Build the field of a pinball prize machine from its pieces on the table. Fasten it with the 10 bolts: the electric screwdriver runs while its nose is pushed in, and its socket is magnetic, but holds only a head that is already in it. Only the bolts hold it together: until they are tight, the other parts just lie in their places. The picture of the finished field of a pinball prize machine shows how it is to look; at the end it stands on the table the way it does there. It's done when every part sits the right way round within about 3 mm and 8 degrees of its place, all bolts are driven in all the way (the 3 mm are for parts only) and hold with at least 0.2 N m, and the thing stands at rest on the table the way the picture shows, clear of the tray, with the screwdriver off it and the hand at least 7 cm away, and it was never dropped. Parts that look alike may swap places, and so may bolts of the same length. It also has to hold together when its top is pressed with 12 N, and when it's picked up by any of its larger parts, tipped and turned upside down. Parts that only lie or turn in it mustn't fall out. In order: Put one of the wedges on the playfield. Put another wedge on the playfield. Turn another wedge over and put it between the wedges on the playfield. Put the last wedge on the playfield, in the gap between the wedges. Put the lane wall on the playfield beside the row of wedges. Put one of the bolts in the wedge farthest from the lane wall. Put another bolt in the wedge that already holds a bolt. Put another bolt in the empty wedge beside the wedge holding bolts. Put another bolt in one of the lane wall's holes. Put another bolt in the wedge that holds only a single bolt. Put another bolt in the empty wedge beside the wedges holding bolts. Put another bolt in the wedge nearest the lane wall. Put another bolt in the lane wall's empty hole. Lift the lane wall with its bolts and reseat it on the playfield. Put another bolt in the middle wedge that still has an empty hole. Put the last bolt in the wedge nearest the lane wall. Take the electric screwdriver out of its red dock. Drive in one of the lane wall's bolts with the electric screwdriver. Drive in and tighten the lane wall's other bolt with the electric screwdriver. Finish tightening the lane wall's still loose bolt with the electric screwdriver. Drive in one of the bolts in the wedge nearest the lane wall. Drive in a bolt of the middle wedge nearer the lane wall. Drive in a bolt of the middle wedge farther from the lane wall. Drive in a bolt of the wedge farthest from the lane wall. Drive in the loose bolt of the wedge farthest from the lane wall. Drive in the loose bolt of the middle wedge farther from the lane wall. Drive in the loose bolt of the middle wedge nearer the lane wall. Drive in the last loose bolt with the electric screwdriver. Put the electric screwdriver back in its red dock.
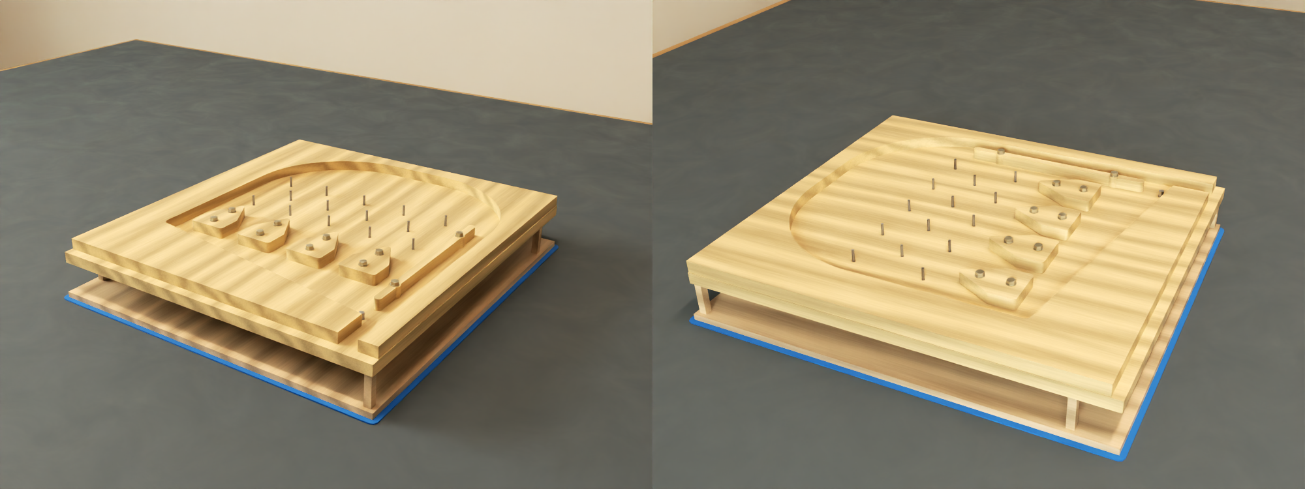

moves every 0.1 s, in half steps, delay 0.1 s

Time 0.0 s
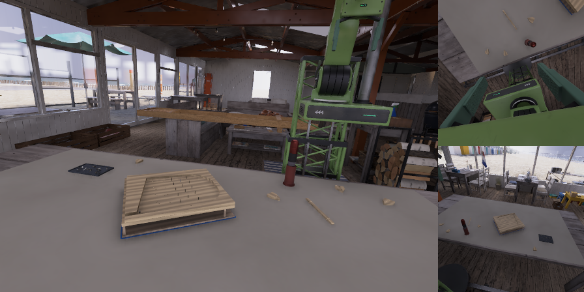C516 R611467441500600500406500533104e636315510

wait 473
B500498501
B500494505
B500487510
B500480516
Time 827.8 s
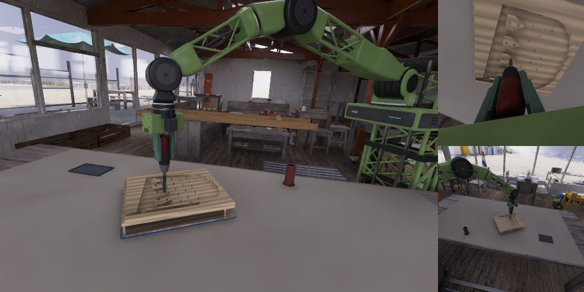C516 R462560403501600499568500574032e556443445

hold
hold
R500508500
hold
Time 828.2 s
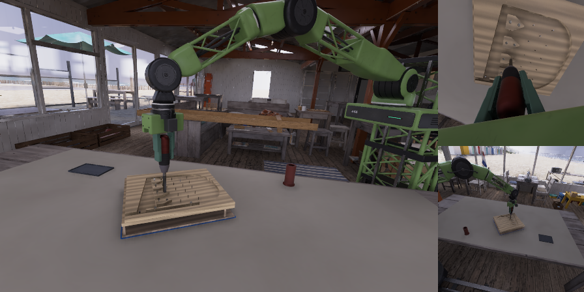C516 R462560403501600499568500574032e556444445

hold
R500508500
hold
hold
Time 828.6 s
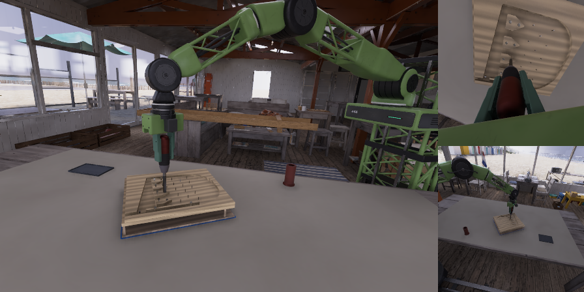C516 R462560403501600499568500574032e556444445

hold
R502508501
hold
R500508500
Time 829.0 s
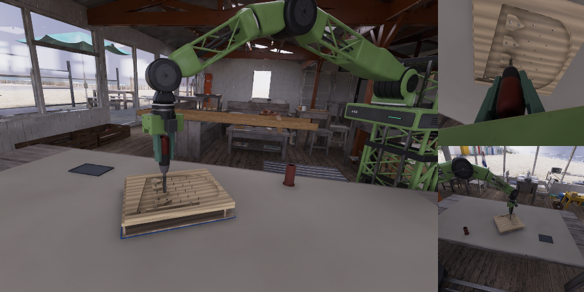C516 R462560403500600499567501574032e556444445

hold
hold
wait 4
R500506500
R500500500
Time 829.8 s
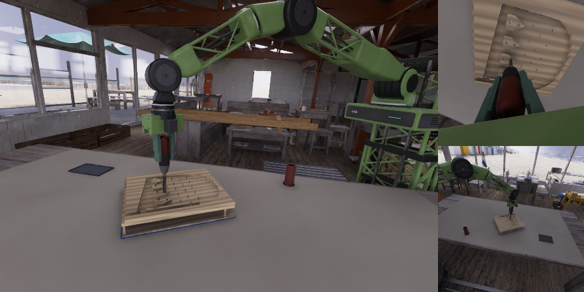C516 R462560403501600499568500574032e556444445

R500494500
R502490501
R500484500
R499480502
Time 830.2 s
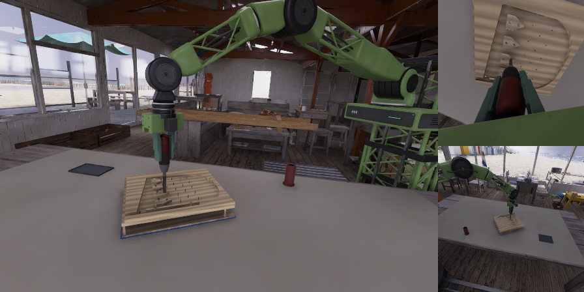C516 R462559403500600499568501574032e556443445

R497484505
R492490512
R487490520
R482492531
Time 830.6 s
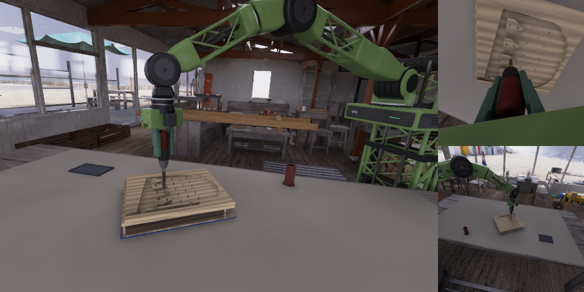C516 R461556404501600499568500574032e556441446

R480500535
R482502531
R487502520
R495500508
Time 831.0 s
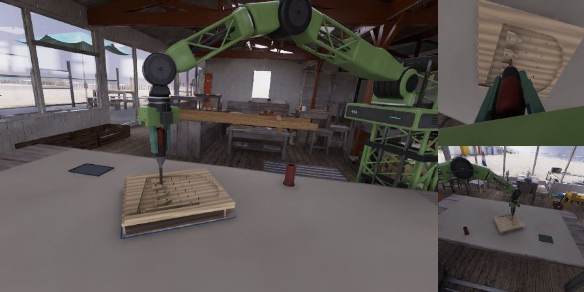C516 R457556411501600499568500574032e554443451

R499498502
hold
hold
R500500500
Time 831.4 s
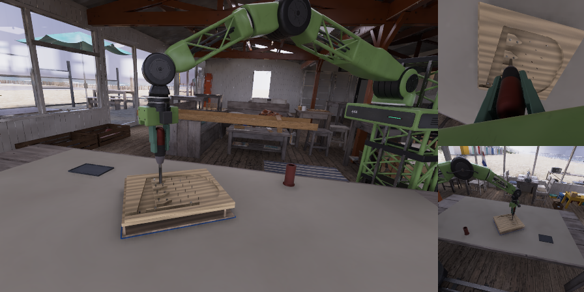C516 R457556411501600499568500574032e553443451

hold
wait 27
R501498503
R504498505
R505500508
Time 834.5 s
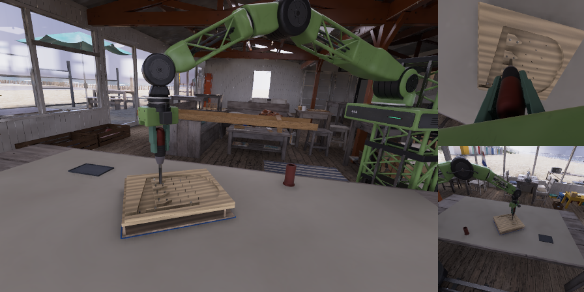C516 R457556412501600499568500574032e553443451

R505500508
R505500508
R506500506
R502498504
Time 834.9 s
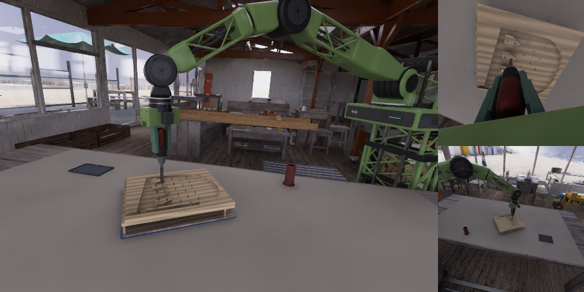C516 R457557413501600499568500574032e554441452

hold
hold
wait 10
R502500501
hold
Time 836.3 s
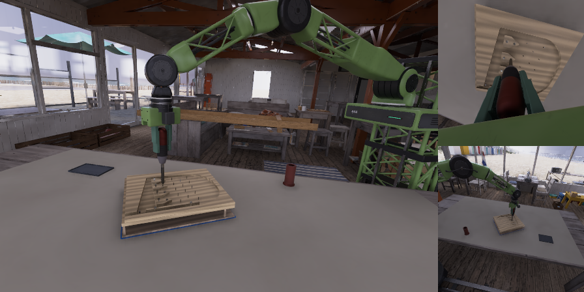C516 R458557414501600499568500574032e554441452

R500502500
R500502500
R500504500
R499502502
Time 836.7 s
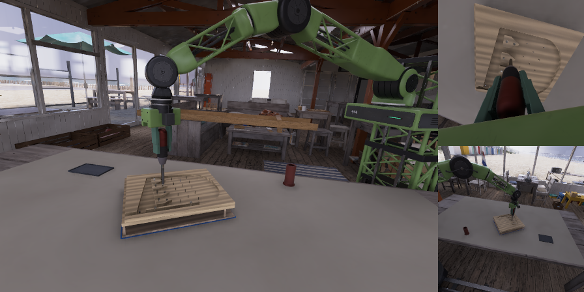C516 R458557414500600499568500574032e554441452

R499502502
R500504500
R500506500
R500510500
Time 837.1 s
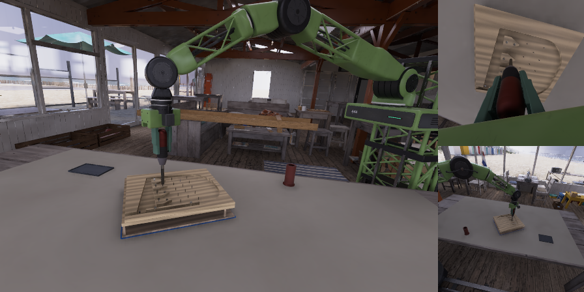C516 R458558414500600499568500574032e553442452

R500512500
hold
hold
hold
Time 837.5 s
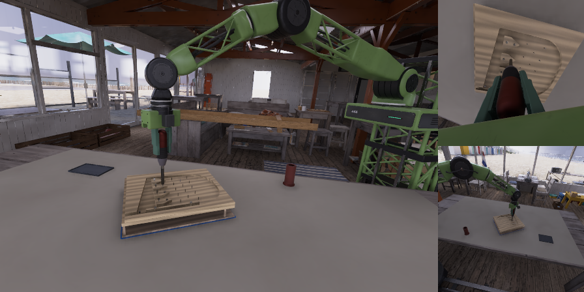C516 R458559414500600499568500574032e553442452

R500508500
hold
R500510500
hold
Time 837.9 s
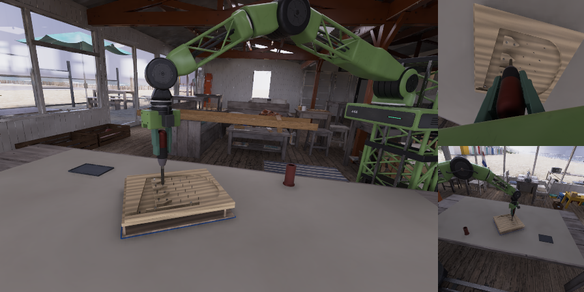C516 R458559414501600499568500574032e553442452

hold
hold
hold
hold
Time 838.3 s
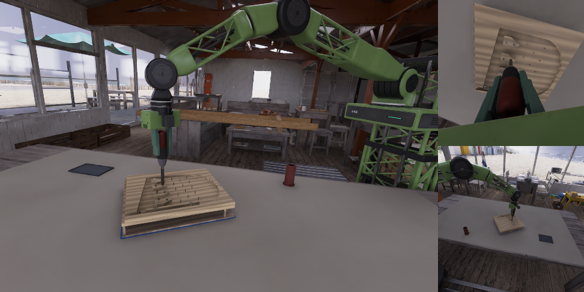C516 R458559414501600499568500574032e553443452

hold
hold
R500508500
hold
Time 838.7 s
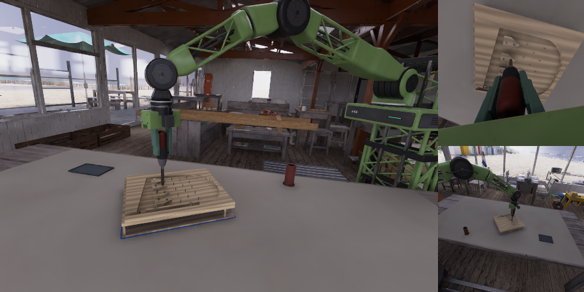C516 R458559414501600499568500574032e553443452

R500510500
hold
hold
hold
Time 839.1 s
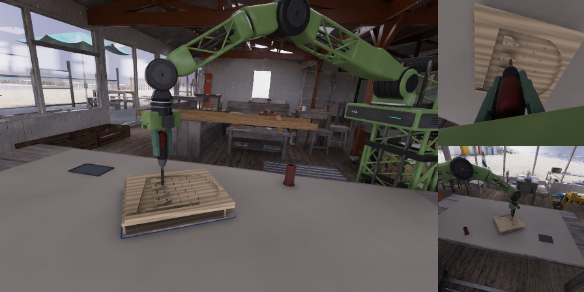C516 R458559414501600499568500574032e553443452

hold
hold
hold
R500508500
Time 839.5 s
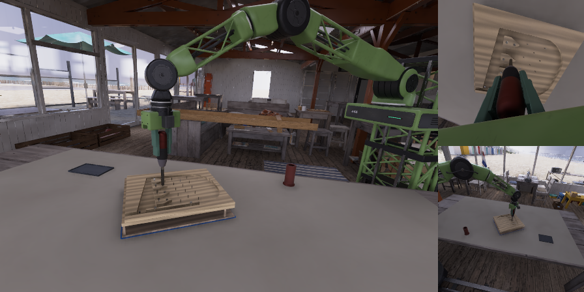C516 R458559414501600499568500574032e553443452

hold
hold
R500508500
hold
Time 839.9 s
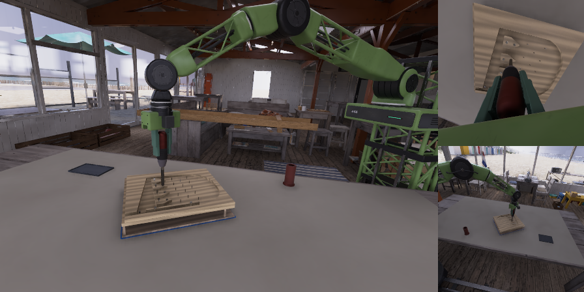C516 R458559414501600499568500574032e553443452

R500508500
hold
R500508500
hold
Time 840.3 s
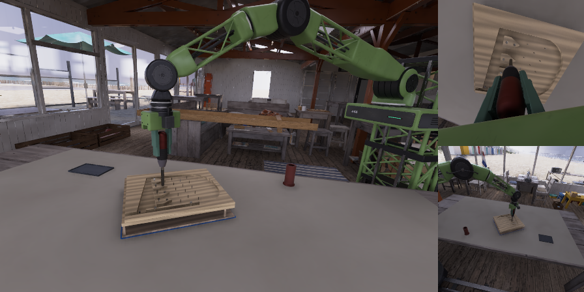C516 R458560414501600499568500574032e553443452

R500508500
hold
R500508500
hold
